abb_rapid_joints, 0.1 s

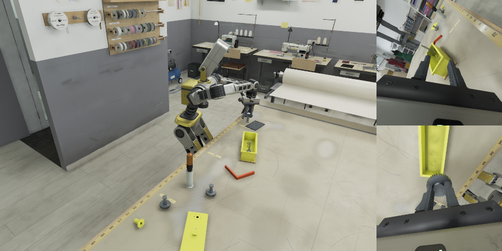R joints 124 36 -109 101 -63 87 -59, 426 -143 246, 0 0 -100, -88 -47 0, 24. L joints 56 56 -76 115 -37 33 -151, 371 22 145, -1 -98 -21, -34 20 -92, 40. Torso joints 330. Base. Camera 653 -1723 982, -35 81 -48, 92 40 1
T_ROB_R: MoveAbsJ [123.9,36.1,-109.0,100.6,-63.2,87.5,-58.5], vmax, fine, tool0;
T_ROB_R: g_MoveTo 24.1;
T_ROB_L: MoveAbsJ [55.6,55.9,-76.0,114.9,-36.7,32.5,-151.4], vmax, fine, tool0;
T_ROB_L: g_MoveTo 39.6;
Set_torso [329.7];
Set_base [0.0,0.0,0.0];

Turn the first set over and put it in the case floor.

T_ROB_R: MoveAbsJ [125.3,38.8,-113.3,99.7,-63.6,86.1,-44.0], vmax, fine, tool0;
T_ROB_R: g_MoveTo 0.0;
